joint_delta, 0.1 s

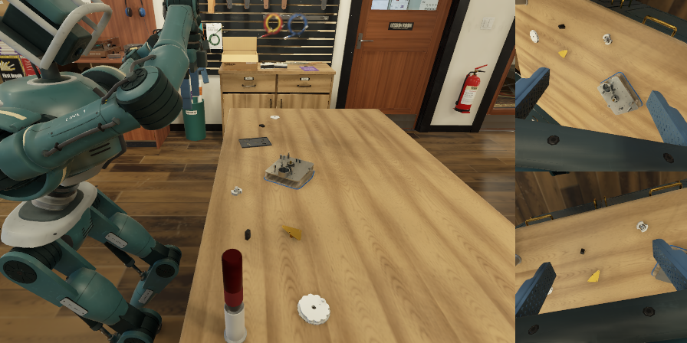R joints 111 4 -66 86 -69 115 -89, 350 36 388, 0 0 -100, 0 100 0, 110. L joints 41 99 -6 106 134 -96 30, 331 368 378, 23 -52 -82, 0 84 -54, 110. Torso joints 325. Base. Camera 509 -727 605, 2 87 -50, 100 -1 1

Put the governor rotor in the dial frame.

R497501498504498498501500 L489408509519478525512500 T503
